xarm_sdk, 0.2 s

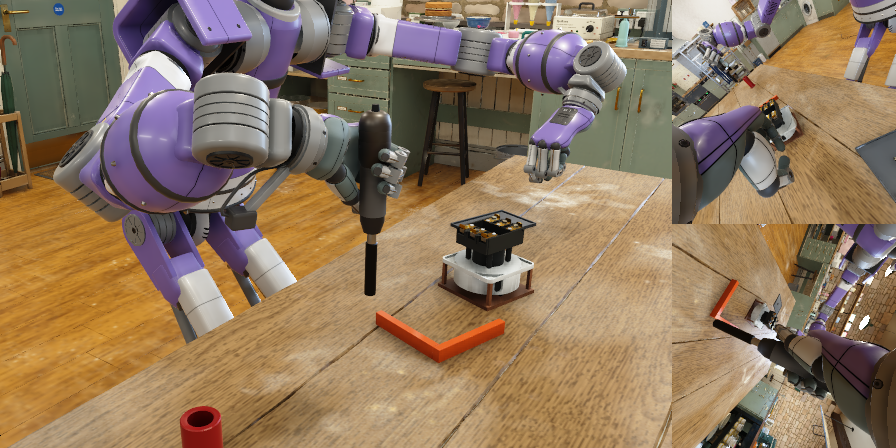R 570 -334 1031, 82 45 -35, -51 85 -11, 0, tips 64 96 79, 21 34 79, 5 30 66, -11 29 67. L 539 197 898, 0 -2 -100, 27 96 -2, 2, tips 18 -34 106, 19 -59 108, 7 -43 74, -10 -40 66. Base. Camera 880 -939 1254, -53 77 -36, 82 57 0
right.set_servo_cartesian([570.4, -334.1, 1030.7, -162.0, 68.3, -132.2])
right.set_gripper_position(0)
right.move_thumb(64.0, 96.5, 78.9)
right.move_index(20.9, 34.4, 79.0)
right.move_middle(5.2, 29.6, 66.0)
right.move_ring(-11.4, 29.4, 66.7)
left.set_servo_cartesian([539.1, 197.3, 898.4, -179.0, 0.3, 164.5])
left.set_gripper_position(16)
left.move_thumb(17.6, -34.4, 106.2)
left.move_index(18.6, -59.3, 107.6)
left.move_middle(6.7, -43.1, 73.9)
left.move_ring(-9.9, -40.3, 65.7)
base.move(0.0, 0.0, 0.0)

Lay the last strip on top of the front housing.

right.set_servo_cartesian([569.1, -334.7, 1031.7, -162.3, 68.2, -132.5])
right.move_thumb(64.0, 95.7, 79.6)
right.move_index(21.0, 34.4, 76.6)
right.move_middle(4.8, 31.2, 63.9)
right.move_ring(-11.5, 31.5, 61.9)
left.set_servo_cartesian([538.4, 196.6, 899.0, -179.1, 0.3, 164.5])
left.set_gripper_position(13)
left.move_thumb(18.1, -34.7, 105.7)
left.move_index(18.3, -58.5, 107.5)
left.move_middle(6.7, -43.1, 74.0)
left.move_ring(-9.9, -40.2, 65.7)
base.move(0.1, 11.4, 0.0)
